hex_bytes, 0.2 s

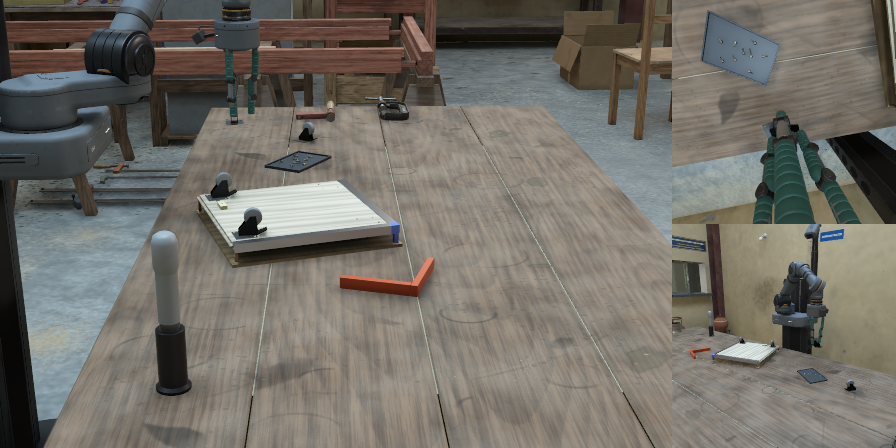R -223 501 2243, -1 100 -1, 56 0 -83, 37. Base. Camera 649, 0 33 94, 100 1 0

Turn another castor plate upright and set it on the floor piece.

7EC9A07F97FB7FB6A9C60800800800
